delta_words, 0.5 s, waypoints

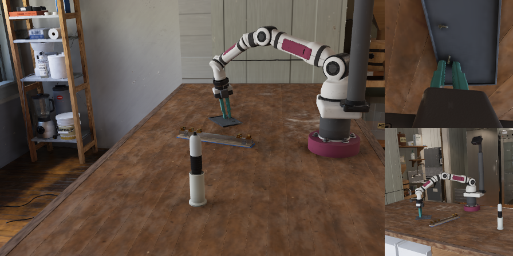R 136 498 1703, 16 98 11, -98 17 -14, 11. Camera 516, -1 31 95, 100 4 0

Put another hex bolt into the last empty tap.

R down 2 tipaway 0 close 7
